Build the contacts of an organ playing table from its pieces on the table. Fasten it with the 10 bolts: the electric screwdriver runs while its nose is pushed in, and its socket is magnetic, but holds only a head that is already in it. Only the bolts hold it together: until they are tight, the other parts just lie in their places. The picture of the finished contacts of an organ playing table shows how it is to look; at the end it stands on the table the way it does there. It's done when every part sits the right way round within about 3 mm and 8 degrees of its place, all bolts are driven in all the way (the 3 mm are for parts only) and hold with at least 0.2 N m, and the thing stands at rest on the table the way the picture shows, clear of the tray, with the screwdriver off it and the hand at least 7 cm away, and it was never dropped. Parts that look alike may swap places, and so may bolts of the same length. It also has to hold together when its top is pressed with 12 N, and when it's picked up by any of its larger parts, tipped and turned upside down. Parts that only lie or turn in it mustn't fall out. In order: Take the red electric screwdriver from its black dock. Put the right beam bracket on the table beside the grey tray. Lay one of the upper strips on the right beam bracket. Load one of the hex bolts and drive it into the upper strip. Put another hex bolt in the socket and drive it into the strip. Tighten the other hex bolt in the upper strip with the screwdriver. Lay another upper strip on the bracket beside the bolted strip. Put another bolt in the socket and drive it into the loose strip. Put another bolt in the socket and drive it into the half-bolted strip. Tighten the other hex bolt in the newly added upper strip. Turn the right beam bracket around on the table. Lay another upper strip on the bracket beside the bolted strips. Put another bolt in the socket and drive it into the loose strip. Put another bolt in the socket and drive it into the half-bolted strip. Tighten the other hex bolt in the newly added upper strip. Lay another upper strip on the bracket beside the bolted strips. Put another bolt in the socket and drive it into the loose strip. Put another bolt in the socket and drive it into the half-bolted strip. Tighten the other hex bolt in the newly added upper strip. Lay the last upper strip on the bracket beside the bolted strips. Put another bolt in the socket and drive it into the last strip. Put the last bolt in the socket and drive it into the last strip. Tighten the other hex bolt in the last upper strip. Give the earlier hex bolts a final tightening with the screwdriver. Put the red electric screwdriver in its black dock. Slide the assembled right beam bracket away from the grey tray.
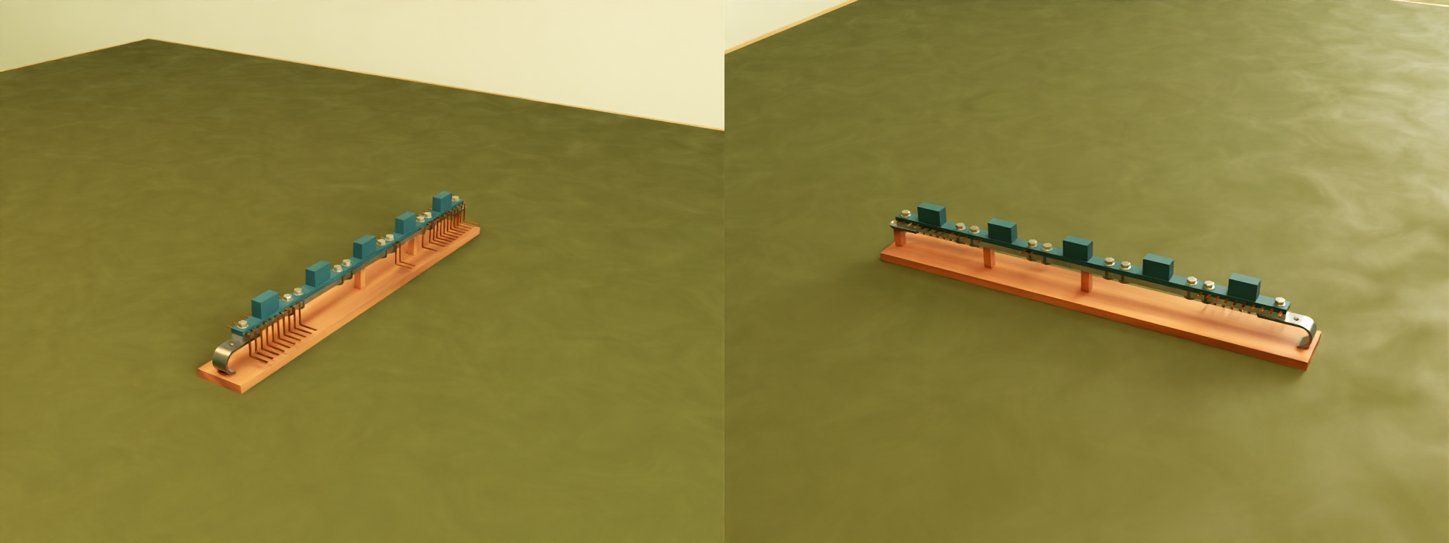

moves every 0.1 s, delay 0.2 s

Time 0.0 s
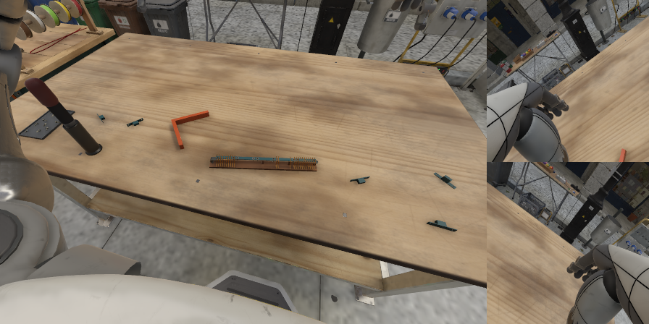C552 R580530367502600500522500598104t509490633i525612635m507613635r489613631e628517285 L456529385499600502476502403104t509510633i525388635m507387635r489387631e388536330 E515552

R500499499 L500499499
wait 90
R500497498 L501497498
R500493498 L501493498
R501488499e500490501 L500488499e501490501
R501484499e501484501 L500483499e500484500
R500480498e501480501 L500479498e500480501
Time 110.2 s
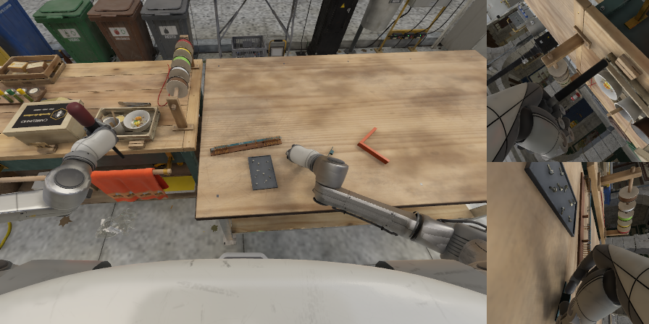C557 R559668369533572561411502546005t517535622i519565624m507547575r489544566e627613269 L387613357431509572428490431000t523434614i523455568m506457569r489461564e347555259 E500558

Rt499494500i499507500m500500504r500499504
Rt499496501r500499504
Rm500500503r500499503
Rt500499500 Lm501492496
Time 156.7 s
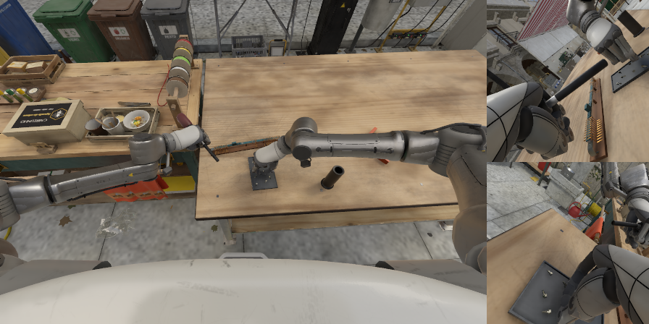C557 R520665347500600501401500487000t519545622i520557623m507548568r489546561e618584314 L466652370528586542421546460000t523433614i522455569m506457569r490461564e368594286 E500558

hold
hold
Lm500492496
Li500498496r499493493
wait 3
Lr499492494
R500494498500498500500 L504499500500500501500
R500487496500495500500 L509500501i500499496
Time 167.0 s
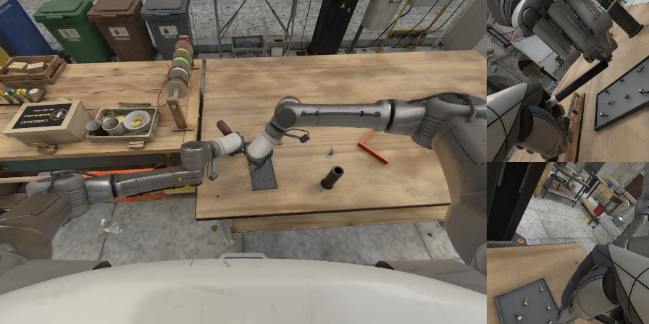C557 R514653345495600505425500434000t519547622i520555623m507548568r489546561e607574326 L501662370527586543420544460000t523433613i523455569m506457569r489461564e392610299 E500558

R504501495t500505498m500500499
R503497495t500505498 Lm499492496
R502492496t500505498
R500487497499500499500t500505498
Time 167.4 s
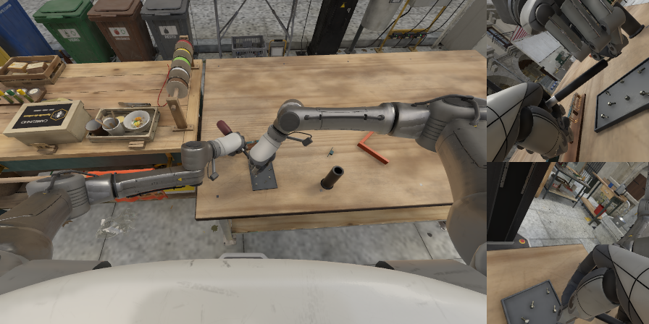C557 R516654343495600504425500434000t519547621i520556623m507548568r489546561e609574324 L501662370526586543420544460000t523433614i522455568m506457569r489461564e392610299 E500558

R498484498498500498500t500505498
R497484499497500497500t500505498
R497487498497500498500t500505498
R499492498t500505498 Lm500492496
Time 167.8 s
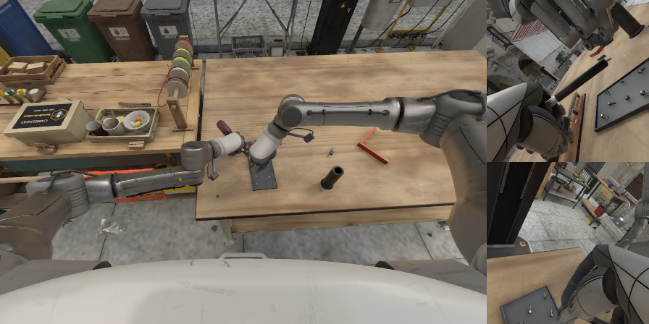C557 R516648342497600503425500434000t519547621i520556623m507548567r489546561e610572325 L501662370526586543420544460000t523433614i522455568m505457569r489461564e391610299 E500558

Rt500505498
R500499499t500505498
Rt500505498
Rt500505498
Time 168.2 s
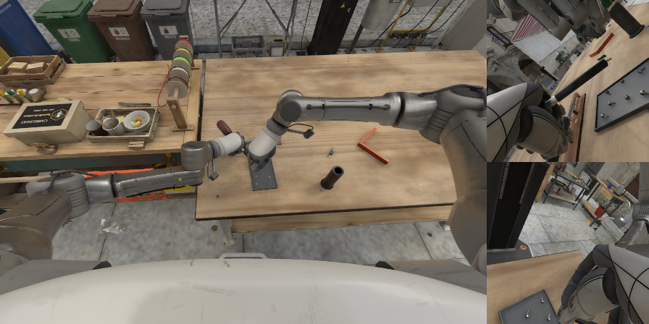C557 R516646342499600501425499434000t519547621i520556623m507548567r489546561e609570326 L501662370526586543420544460000t523433614i522455568m506457569r489461564e392610299 E500558

Rt500505498
Rt500505498
Rt500505498
Rt500505498 Lm501492496r500492494
Rt500505498
Rt500505498
Rt500505498
Rt500505498
Rt500505498 Lr499493493
Rt500505498 Lm499492496
Rt500505498
Rt500505498
Rt500505498
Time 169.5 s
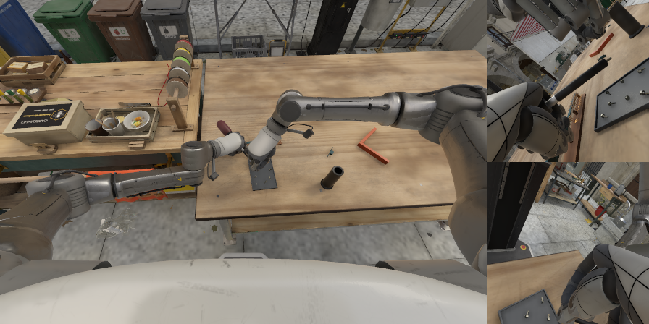C557 R515646342499600501425499434000t519547621i520556623m507548567r489546561e609570326 L501662370526586543420544460000t523433614i522455568m506457569r490460564e391610299 E500558

Rt500505498
Rt500505498
Rt500505498
Rt500505498 Lr499493492
Rt500505498
Rt500505498
Rt500505498
Rt500505498
Rt500505498
Rt500505498
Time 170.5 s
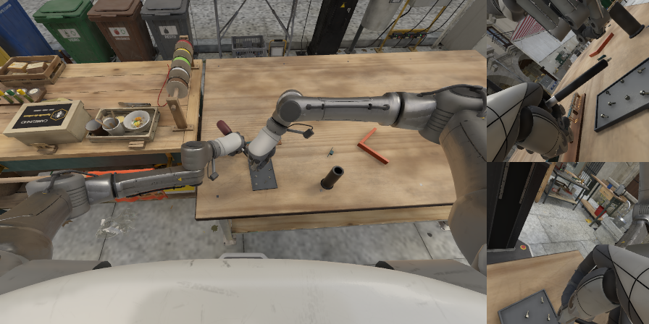C557 R515646342499600501425499434000t519547621i520556623m507548567r489546561e609570326 L501662370526586543420544460000t523433614i522455568m506457569r489461564e391610299 E500558

Rt500505498
Rt500505498
Rt500505498 Li500499496
Rt500505498
Rt500505498 Lm501492495
Rt500505498 Lr500493493
Rt500505498
Rt500505498 Lm500492496
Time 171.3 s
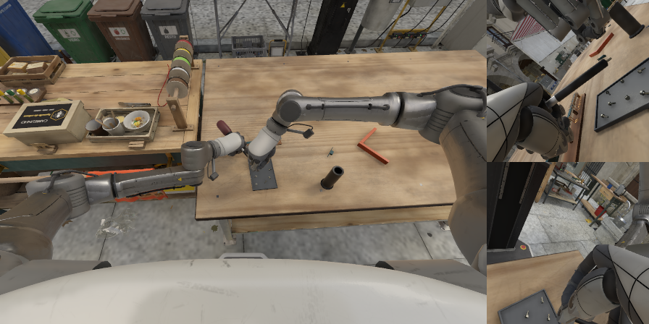C557 R515646342499600501425499434000t519547621i520556623m507548567r489546561e609570326 L501662370526586543420544460000t523433614i522455568m506457569r489461564e391610299 E500558

Rt500505498
Rt500505498
Rt500505498
Rt500505498 Lm499492496
Rt500505498
Rt500505498
Rt500505498 Lr499493493
Rt500505498
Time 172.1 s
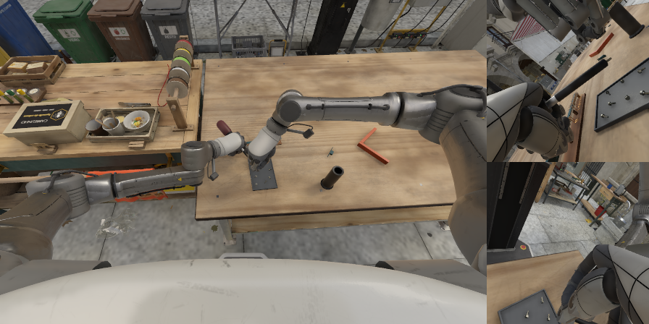C557 R515646342499600501425499434000t519547621i520556623m507548567r489546561e609570326 L501662370526586543420544460000t523433614i522455568m506457569r490461564e391610299 E500558

Rt500505498
Rt500505498
Rt500505498
Rt500505498
Rt500505498
Rt500505498 Li499499497
Rt500505498
Rt500505498
R500499500500503499500t500502499i501498498m500500501 L498495501500500501500
R500499503499508499500t498492500i499508500m500500502r500498505 L495491505501500502500
R501500508498515499500t497481502i498518501m500499507r500497507e505498498 L490484512505500504500
R502502513498523499500t496480502i497519501m499499510r500499506 L485475518509501508500
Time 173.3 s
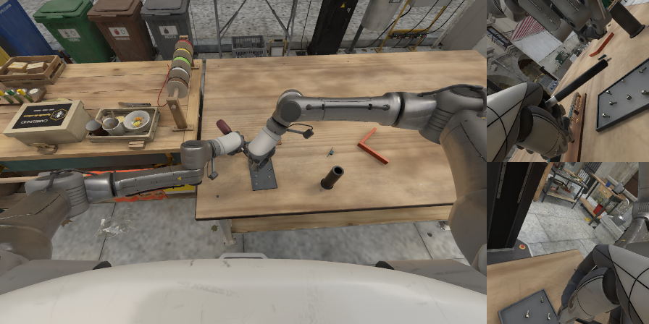C557 R515646342499600500422500437000t519547621i520556623m507548568r489546561e609570326 L500661371526587543419544460000t523433614i522455568m506457569r489461564e391609300 E500558

R502502517497528499500t497485500m499499509r500499506 L482468520514501512500m501491497
R502502520497531499500i499506500m499500506 L483464520518501516500e491467520
R503502523497532499500m500500503r500499503 L484463519521502518500i500498497
R503503524497533500500t500499500 L485463517523502520500m500492496
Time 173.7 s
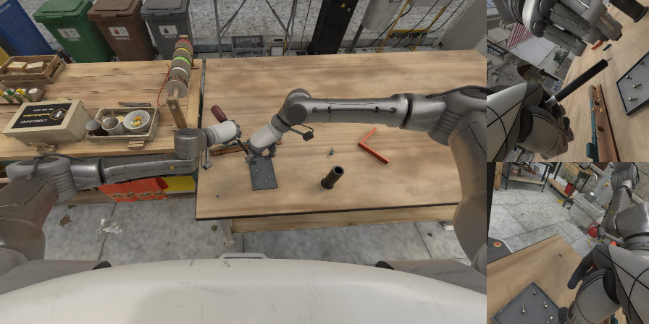C557 R516646349501600495405499468019t516527623i517575624m506547578r489544569e612569324 L493650379515581557414539468000t523433614i522455568m506457569r489461564e387600305 E500558

R503503524497533501500r500500501 L487467514525501521500e499477516
R503503524497532501500 L491470511526502521500i500499496
R503504524497532501500 L494475508526502522500
R503504524497533502500 L495481505526501521500m499492496
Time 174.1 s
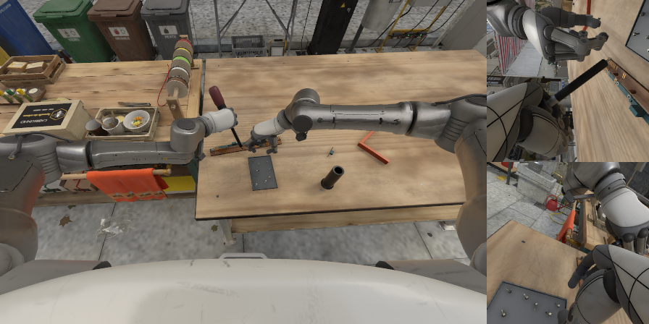C557 R517648360498599489401499516021t515525622i517577624m507547580r489543571e616571321 L486635388496557582404520481000t523433614i522455569m506457570r489461564e385588312 E500558

R504506524498533502500 L496491504524501519500e508503504
R504507524498532502500 L496503503520501516500
R503508523498532503500 L497510503514501511500
R502509522499533503500 L497515502508501506500
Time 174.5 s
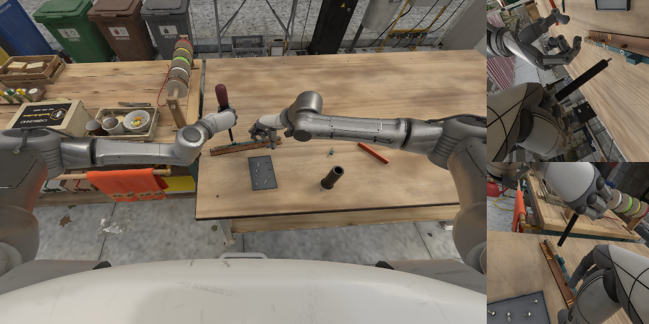C557 R518650371490599487420500560021t515525622i517577624m507547580r489543571e617580316 L482628393486520597401496487000t523433614i522455568m506457569r489461564e386586314 E500558

R503511520500532503500 L497512501
R503513518500530503500 L499508499
R502513514500524503500 L500503499
R501512509500516502500 L500501499
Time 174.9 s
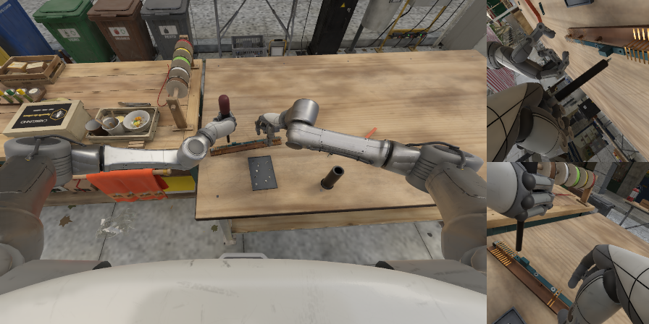C557 R519655380479597490457500590021t515525622i517577624m507547580r489543571e613596309 L481633394486508599401490487000t523433614i522455568m506457569r489461564e388592313 E500558

R501510504501509500500 L500500499
R500507501
R500507499
R500507498
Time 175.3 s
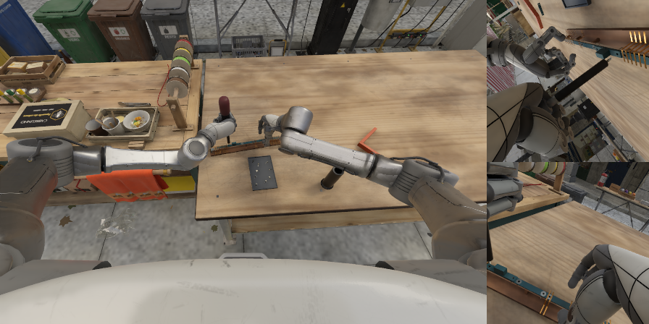C557 R520660385476597495476499597021t515525622i517577624m507547580r489543571e607606305 L481635394486508599401490487000t523433614i522455568m506457569r489461564e389592312 E500558

R500507498
R500505499e498500502
R500503500 Lm500492495
hold
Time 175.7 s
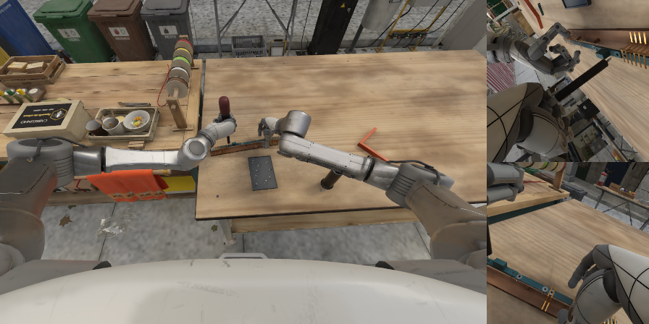C557 R520663384476597495476499597021t515525622i517577624m507547580r489543571e606608304 L481635394486508599401490487000t523433614i522455568m506457569r489461564e389592312 E500558

R500499499
hold
hold
Lm500492496
hold
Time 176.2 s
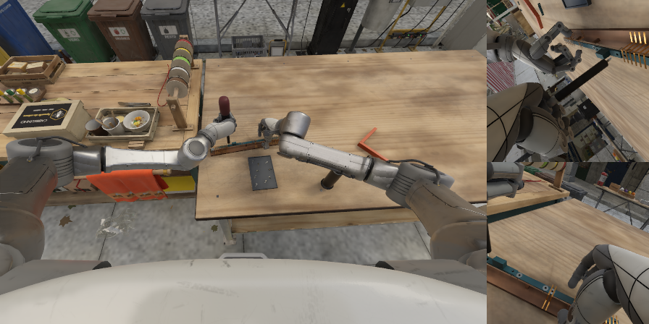C557 R520664385476597495476499597021t515525622i517577624m507547580r489543571e606608305 L481634394486508599401490487000t523433614i522455568m506457569r489461564e389592312 E500558

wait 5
Lr499492494
hold
hold
hold
hold
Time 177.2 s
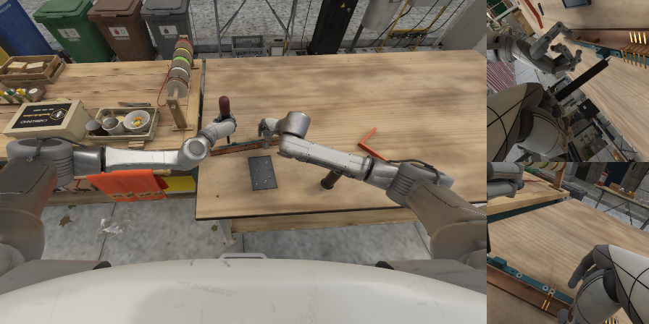C557 R520664385476597495476499597021t515525622i517577624m507547580r489543571e606608305 L481634394486508599401490487000t523433614i522455568m506457569r489460564e389592312 E500558

Lr499493493
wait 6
Li499499497
hold
hold
hold
hold
